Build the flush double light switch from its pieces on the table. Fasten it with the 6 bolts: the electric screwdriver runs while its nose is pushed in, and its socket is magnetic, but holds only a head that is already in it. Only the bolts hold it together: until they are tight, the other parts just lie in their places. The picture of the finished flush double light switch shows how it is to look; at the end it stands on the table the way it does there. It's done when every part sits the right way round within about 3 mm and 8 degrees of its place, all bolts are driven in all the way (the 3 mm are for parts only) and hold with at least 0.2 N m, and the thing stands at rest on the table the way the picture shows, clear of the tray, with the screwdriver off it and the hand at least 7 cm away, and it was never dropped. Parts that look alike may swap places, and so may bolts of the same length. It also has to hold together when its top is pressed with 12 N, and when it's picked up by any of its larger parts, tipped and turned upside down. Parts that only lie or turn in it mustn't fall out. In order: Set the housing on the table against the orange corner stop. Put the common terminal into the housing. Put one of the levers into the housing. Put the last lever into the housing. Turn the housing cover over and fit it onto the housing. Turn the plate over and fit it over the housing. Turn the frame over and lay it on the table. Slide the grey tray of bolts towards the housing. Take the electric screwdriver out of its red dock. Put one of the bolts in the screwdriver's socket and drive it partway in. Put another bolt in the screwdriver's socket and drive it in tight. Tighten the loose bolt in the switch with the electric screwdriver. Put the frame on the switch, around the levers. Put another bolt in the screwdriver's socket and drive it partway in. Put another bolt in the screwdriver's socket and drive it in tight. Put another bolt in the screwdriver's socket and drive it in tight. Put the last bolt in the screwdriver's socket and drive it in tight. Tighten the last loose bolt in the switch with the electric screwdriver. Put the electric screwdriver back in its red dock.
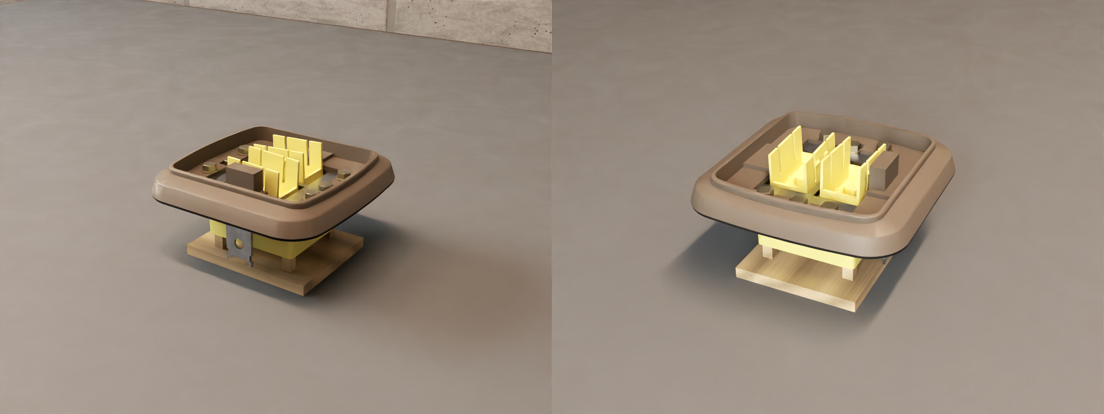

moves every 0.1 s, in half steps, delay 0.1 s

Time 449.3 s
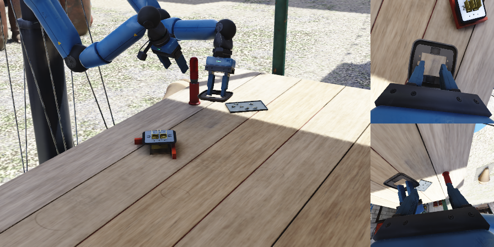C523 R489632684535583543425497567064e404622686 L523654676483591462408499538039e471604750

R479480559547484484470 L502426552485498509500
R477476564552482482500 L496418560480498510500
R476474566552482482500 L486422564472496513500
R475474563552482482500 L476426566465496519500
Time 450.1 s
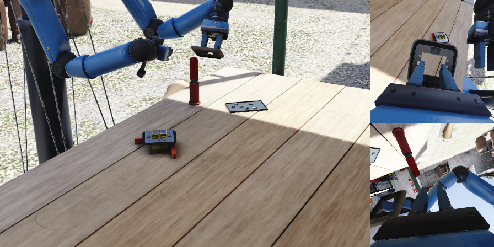C523 R479622710530520593408479534026e390628689 L514622705469556423406493532039e463621777

R493494515513496495500 L442456568448492527500
R496498505 L437464565447492528500
L433476559447494528500
L432490552448494527500
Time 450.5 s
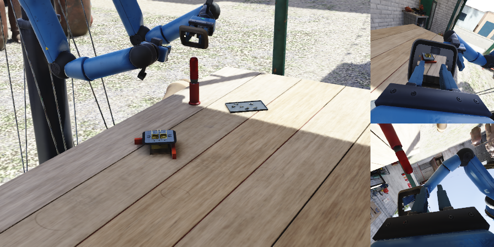C523 R478621712529514595407479531026e389629690 L500614719467516407406487531039e444630789

R500500500 L432510541451492526500
L434528529453494525500
L440546512462496520500
L448558498474496514500
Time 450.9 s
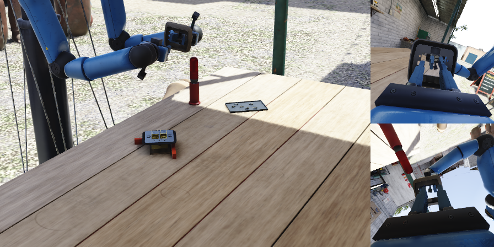C523 R478621712529514595407479531026e389629690 L487618726472481406407482532039e427634792

L461552489485498509500
L475540486493500506500
L488522492497500503500
L496510498
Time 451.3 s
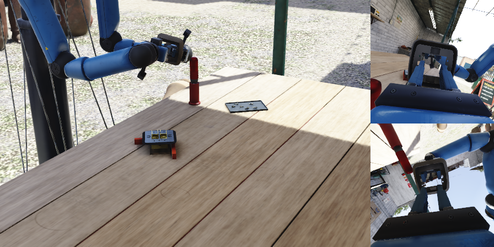C523 R478621712529514595407479531026e389629690 L480628724475469408408479532039e417634794

hold
hold
hold
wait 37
R500500504
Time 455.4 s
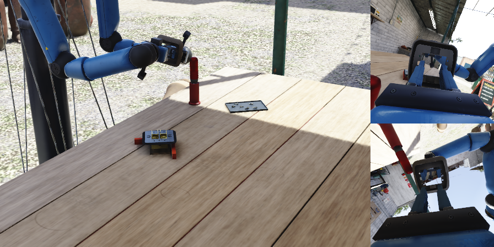C523 R478621712529514595407479531026e389629690 L480629724475470408408479532039e417634794

R502500510
R505500518
R507500528
R507500532
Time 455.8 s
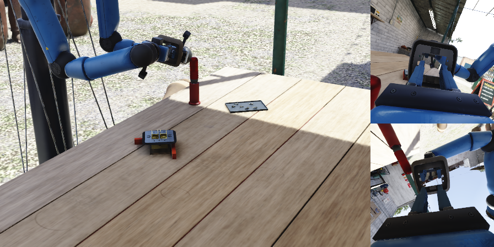C523 R479621715529514595407479532026e389629690 L480629724475470408408479532039e417634794

R506502529
R507502523
R506502516
R505500509
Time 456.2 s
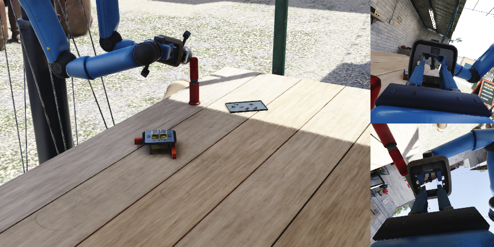C523 R480622721529514595407479531026e389629693 L480629724475470408408479532039e417634794

hold
R500500500
R500500500500500500473
hold
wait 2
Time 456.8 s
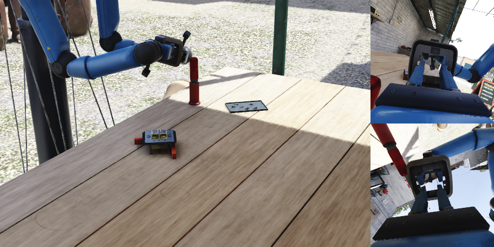C523 R481622722529514595407479531026e389629693 L480629724475470408408479532039e417634794

hold
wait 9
L498498499500500500490
L498498499500500500490
L498500499500500500490
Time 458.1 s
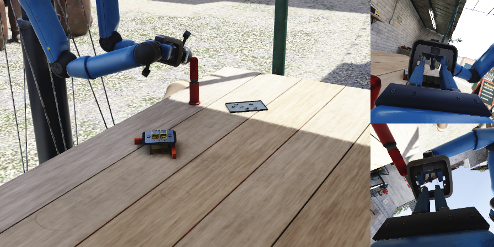C523 R481622722529514595407479531017e389629693 L480629724475469408408479532039e416634794

R499500502
L500500500500500500495
hold
hold
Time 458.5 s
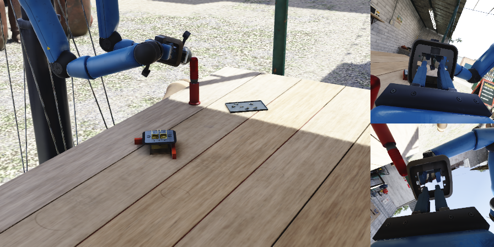C523 R480622722529514595407479531017e389629693 L480629724475469408408479532029e416634794

hold
hold
L502500505
L505504513
L507508528
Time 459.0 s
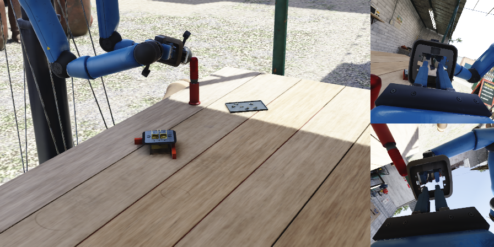C523 R480622722529514595407479531017e389629693 L480629725475469408408479532024e417634794

L508512539
L508512539
L507510532
L505506518
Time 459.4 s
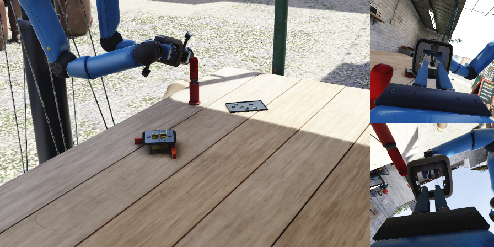C523 R480622722529514595407479531017e389629693 L482632733475469408408479532024e418634794

L502502505
hold
hold
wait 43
R498502495499502506500
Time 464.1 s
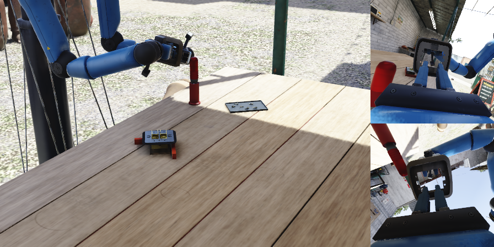C523 R480622722529514595407479531017e389629693 L482632734475469408408479532024e418634794

R496508489500504515500
R493514486498508528500
R490520480498512539500
R488526474498516547500
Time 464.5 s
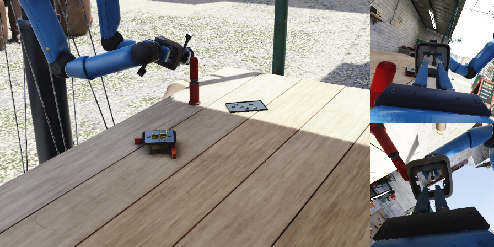C523 R479625718531521593416462537017e388629692 L482632734475469408408479532024e418634794

R487530472498518552500
R485530471499520555500
R485530471499522555500
R486528474498524552500
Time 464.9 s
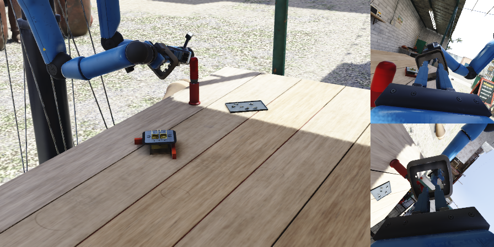C523 R476631713534534588440436548017e386630692 L482632734475469408408479532024e418634794

R486528474499526550500
R487528472501528551500
R487528470501530551500
R485528471500532548500
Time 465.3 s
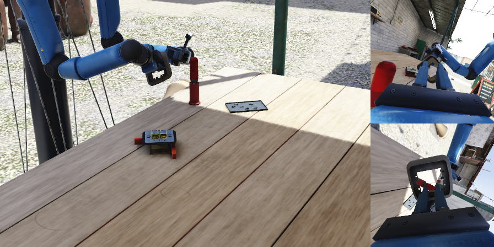C523 R473637706535548580481420556017e383631692 L482632734475469408408479532024e418634794

R485528471501534547500
R485526471501536547500
R483526470499536546500
R484528468500538544500
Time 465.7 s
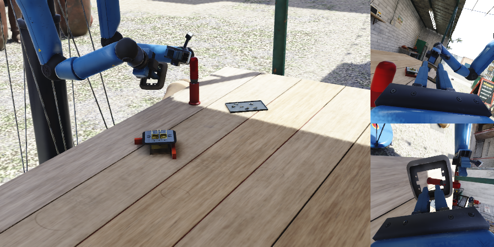C523 R469643700536561571526421555017e381631693 L482632734475469408408479532024e418634794

R486526469500540542500
R486526469501542540500
R486526469499542539500
R485526471500544538500
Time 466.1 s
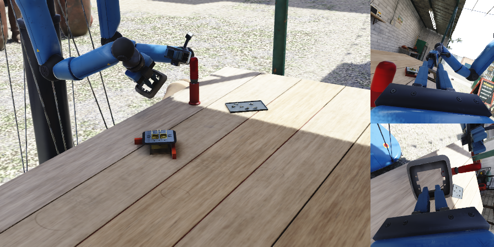C523 R466649693535572559565435540017e379632693 L482632734475469408408479532024e418634794

R485526471500546538500
R485526471499546535500
R487526470498546532500
R486526469498548532500
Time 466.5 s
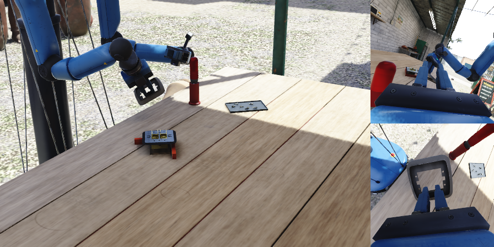C523 R463656685532583546591460509017e377632694 L482632734475469408408479532024e418634794

R486526469499550530500
R485526471498550528500
R483526470498550528500
R484524468496552527500
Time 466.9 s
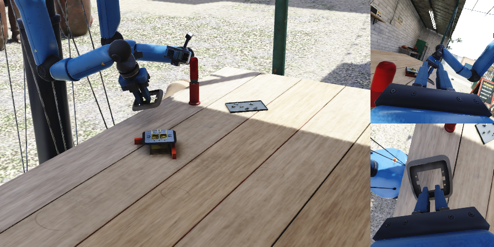C523 R459662678528590533594481472017e376632695 L482632734475469408408479532024e418634794

R484522468495554524500
R483522470496554522500
R483522470495554520500
R483522470493554519500
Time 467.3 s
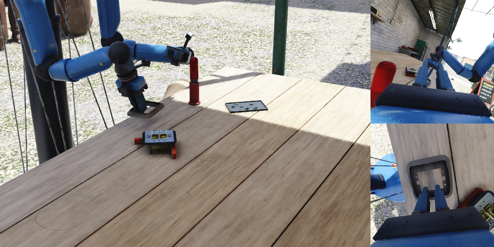C523 R456667671522596519576495436017e375633696 L482632734475469408408479532024e418634794

R484524473493552519500
R486528478495546515500
R488530483496536509500
R492534490497524505500
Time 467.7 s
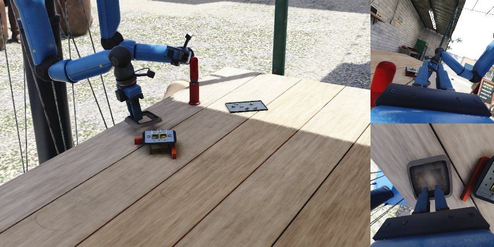C523 R453672667517598509552499415017e374633696 L482632734475469408408479532024e418634794

R496532494498512504500
R499528497499504502500
R501520498
R501512498
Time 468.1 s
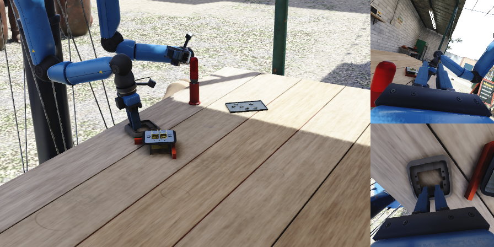C523 R452680665515599507545500411017e373633697 L482632734475469408408479532024e418634794

hold
R500502500
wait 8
R500502500500500500514
R500502500500500500507
hold
hold
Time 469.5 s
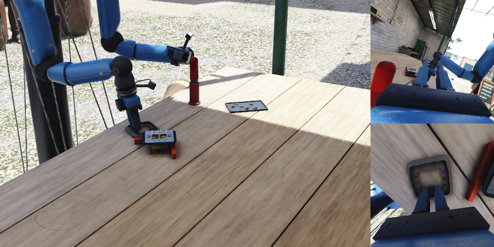C523 R452680665515599507545499411017e373633697 L482632734475469408408479532024e418634794

hold
hold
R499498502
R497492501 L499498502
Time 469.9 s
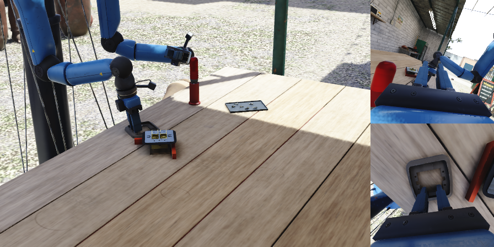C523 R452680665515599507545500411024e373633697 L482632734475469408408479532024e418634794

R496484498
R495472497
R495464497
R495464497
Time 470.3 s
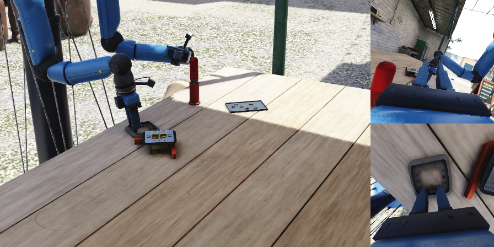C523 R452677665515599507545499411024e373633697 L482632734475469408408479532024e418634794

R496470498
R498482499
hold
hold
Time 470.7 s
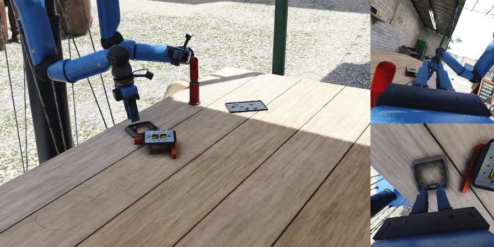C523 R451671665515599507545499411024e373633696 L482632734475469408408479532024e418634794

hold
hold
L500500500
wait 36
L501496498503500499491
L506488496505500498500
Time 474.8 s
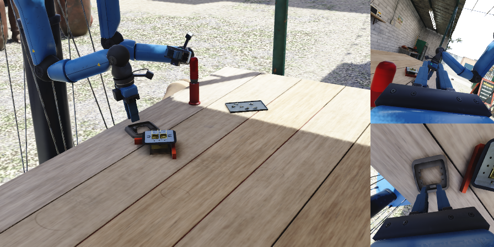C523 R451671665515599507545500411024e373633696 L482632734475470408408479532024e418634794

L515478491512500497500
L525472483524498496500
L537476477536496494500
L548488473547496493500
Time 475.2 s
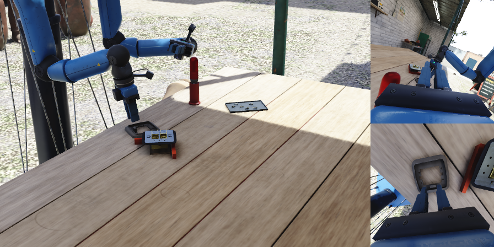C523 R451671665515599507545499411024e373633696 L487627731475484405407478528015e420634793

L555502471555496490500
L561514469558496489500
L562522471557496491500
L559528472557496491500
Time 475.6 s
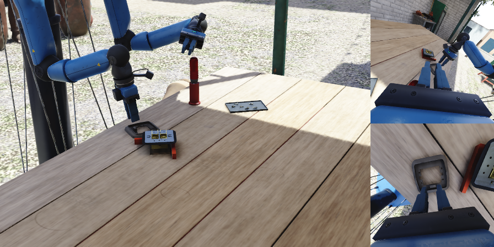C523 R451671665515599507545499411024e373633696 L501629724478531407404475514015e437632791

L558532474558496489500
L559536477558496489500
L561542478558496489500
L563546478558496489500
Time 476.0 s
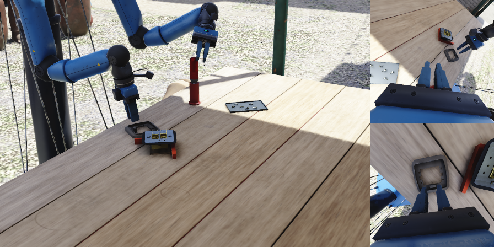C523 R451671665515599507545499411024e373633696 L514638718484569430402479501015e453627783

L561548478558496489500
L559552477559496487500
L558560480559496487500
L554568483556496488500
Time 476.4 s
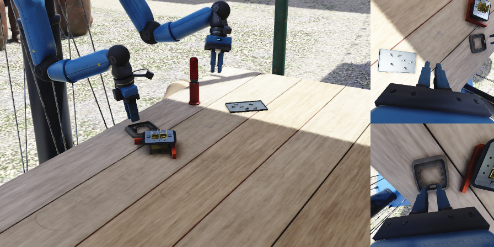C523 R451671665515599507545499411024e373633696 L526648714491592461401487492015e462621773

L547572484549496490500
L537570486539496492500
L528560491529498494500
R500498500 L517544497517500497500
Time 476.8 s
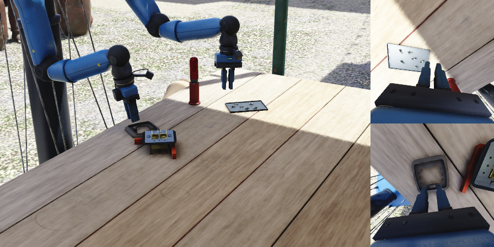C523 R451671665515599507545499411024e373633696 L536663710497600495401497486015e470611760

L506526501508500497500
L502510501
hold
hold
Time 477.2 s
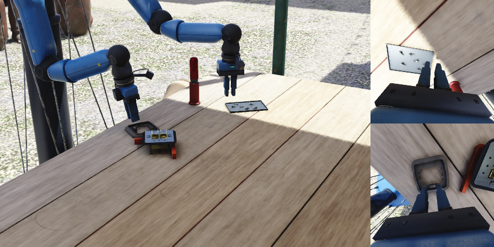C523 R451671665515599507545499411024e373633696 L538667710499600501401499486015e472607756

hold
hold
hold
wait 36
L498508504
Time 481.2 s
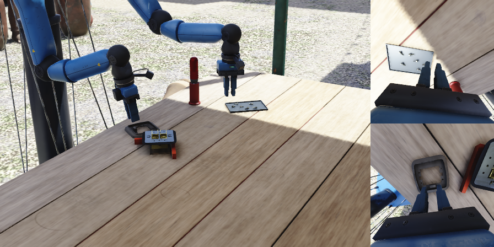C523 R451671665515599507545500411024e373633696 L538668710499600500401499486015e472607756

L497518505
L499532506500498500500
L499542506
L497544505
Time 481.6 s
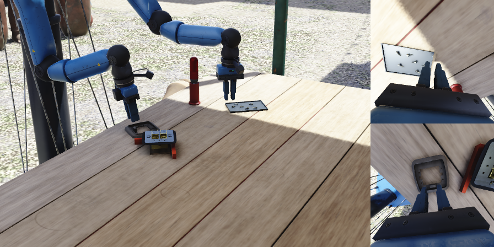C523 R451671665515599507545499411024e373633696 L537674711499600500401499485015e472607757

L498540504
L500530500
L500520500
L500512500
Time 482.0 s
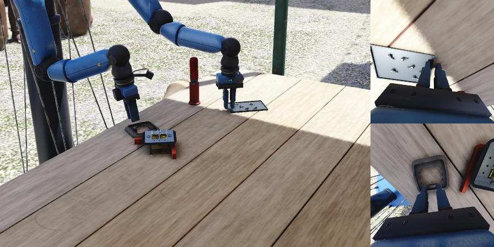C523 R451671665515599507545500411024e373633696 L537682712499600500401499485015e473606756

L502506501
hold
L500500500
L500500500500500500485
hold
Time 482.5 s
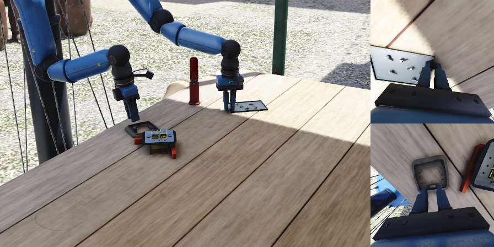C523 R451671665515599507545500411024e373633696 L537683712499600500401499485015e473606756

hold
hold
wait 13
L498500499
L495500497
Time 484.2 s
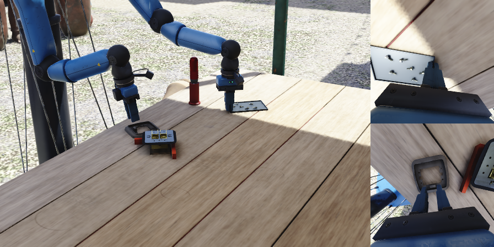C523 R451671665515599507545500411024e373633696 L537683712499600500401499485003e473606756

L486498491
L474498486
L461498480
L448498474
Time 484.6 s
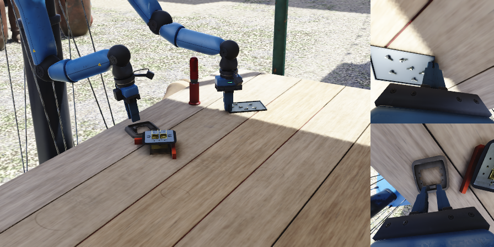C523 R451671665515599507545500411024e374633696 L535683710500600501401500485003e470609756

L436498471
L435498468
L436498471
L436500471
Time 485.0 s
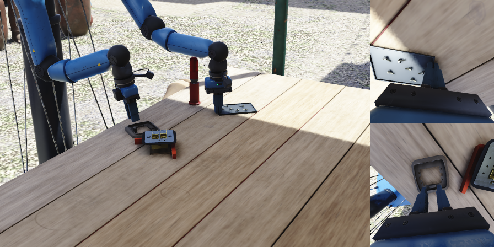C523 R451671665515599507545500411024e374633696 L523683704501600501401501485003e462614756

L432500471
L433500469
L433500469
L431494468
